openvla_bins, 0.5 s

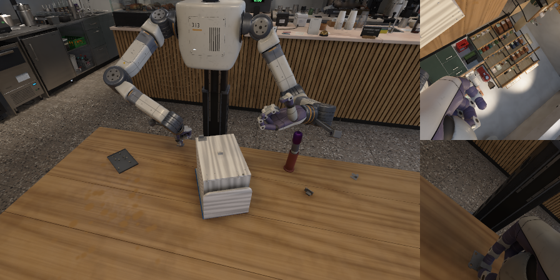R -147 17 1054, 0 79 61, 19 -60 77, 0, tips 15 38 123, 16 58 124, 6 45 66, -10 42 59, -21 40 53. L 171 -95 585, -64 -44 -63, 73 -61 -31, 33, tips 15 -14 109, 15 -80 110, 7 -44 74, -10 -40 66, -21 -39 59. Base. Camera 712, 0 -79 -62

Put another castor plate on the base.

132 86 79 129 180 169 0 128 128 128 128 128 128 128 128 128 128 128 128 128 128 128 128 128 128 128 128 128 89 128 128 128 128 128 128 128 128 128 128 128 128 128 128 128 128 128 128
